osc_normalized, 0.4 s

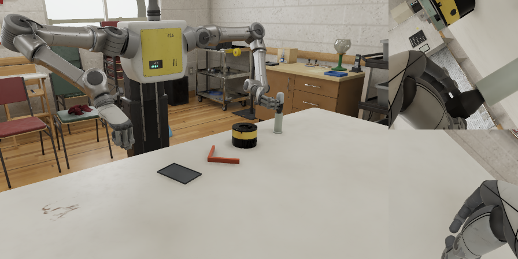R 562 -401 173, 0 0 -100, 98 17 0, 0, tips 18 39 122, 19 62 124, 7 47 80, -11 43 72. L 456 456 147, 93 35 -14, -35 94 4, 27, tips 15 -27 134, 25 -71 135, 6 -70 135, -11 -70 132. Base. Camera 1480 -739 583, -78 52 -35, 56 83 -2

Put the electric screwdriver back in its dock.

[0.000, 0.000, 0.000, 0.000, 0.000, 0.000, 1.00, 0.000, 0.000, 0.000, 0.000, 0.000, 0.000, 0.000, 0.000, 0.000, 0.000, 0.000, 0.000, -0.003, -0.001, -0.039, 0.000, 0.000, 0.000, 0.76, 0.003, 0.013, 0.006, 0.004, -0.008, 0.001, 0.000, 0.000, 0.000, 0.000, 0.000, 0.000, 0.000, 0.000, 0.000]
